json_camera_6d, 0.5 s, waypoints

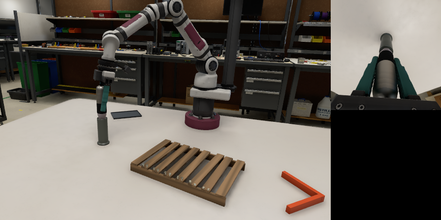R -241 -13 910, -19 96 21, 50 28 -82, 36. Camera 428, 3 -95 -31
{"arm": {"position": [-0.241, -0.013, 0.910], "rotation": [0.843, 0.054, 0.536, 0.502, 0.279, -0.818], "gripper": 0.036}}

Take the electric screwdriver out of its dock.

{"arm": {"position": [-0.238, -0.066, 0.892], "rotation": [0.843, 0.054, 0.536, 0.502, 0.279, -0.818], "gripper": 0.026}}
